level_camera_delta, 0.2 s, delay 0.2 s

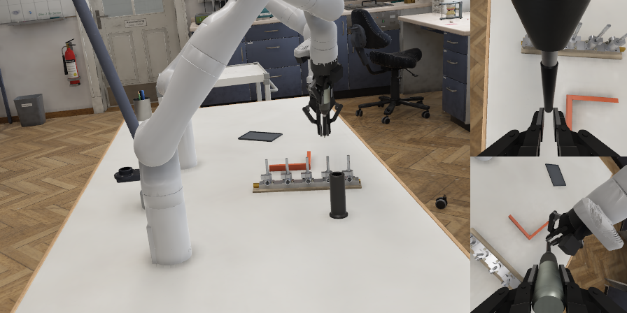R 226 364 1606, 4 86 51, 73 -37 57, 32. L 234 499 1711, -3 93 -35, -100 0 6, 14. Camera 623, -3 31 95, 100 10 0

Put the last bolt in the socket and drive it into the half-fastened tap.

R499495498500500500490 L499498502500500500501
